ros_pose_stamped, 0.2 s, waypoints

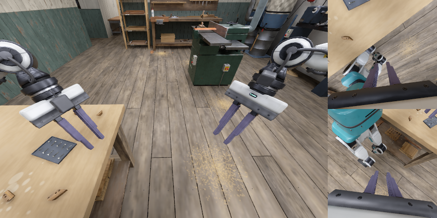R 366 -203 925, -21 37 -91, 86 51 0, 30. L 362 210 925, -21 -37 -91, 87 -49 0, 29. Base. Camera 152 -3 1251, 73 -2 -68, -3 -100 0
right_pose: {position: {x: 0.3663, y: -0.2034, z: 0.9247}, orientation: {x: -0.484, y: -0.848, z: -0.108, w: 0.188}}
right_gripper: {position: 0.0302}
left_pose: {position: {x: 0.3623, y: 0.2103, z: 0.9251}, orientation: {x: 0.843, y: 0.492, z: -0.188, w: 0.108}}
left_gripper: {position: 0.0293}
base: {forward: 0.0000, left: 0.0000, turn_left: 0.000}

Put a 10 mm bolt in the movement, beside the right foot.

right_pose: {position: {x: 0.3753, y: -0.1858, z: 0.9245}, orientation: {x: -0.473, y: -0.854, z: -0.106, w: 0.190}}
left_pose: {position: {x: 0.3517, y: 0.2284, z: 0.9250}, orientation: {x: 0.831, y: 0.513, z: -0.184, w: 0.113}}
base: {forward: 0.0005, left: 0.0001, turn_left: 0.106}
